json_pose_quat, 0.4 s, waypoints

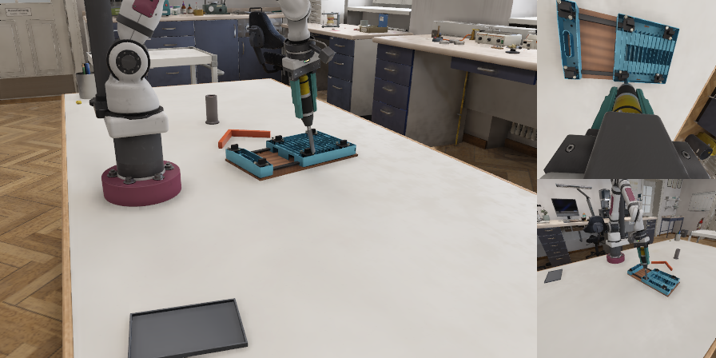R 398 -11 912, 20 15 -97, 95 22 23, 33. Camera -107 -1009 1186, 35 86 -38, 93 -38 0
{"arm": {"position": [0.398, -0.011, 0.912], "rotation": [0.033, 0.615, 0.779, 0.121], "gripper": 0.033}}

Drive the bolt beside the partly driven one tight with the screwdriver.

{"arm": {"position": [0.396, -0.012, 0.913], "rotation": [0.025, 0.615, 0.780, 0.113], "gripper": 0.001}}
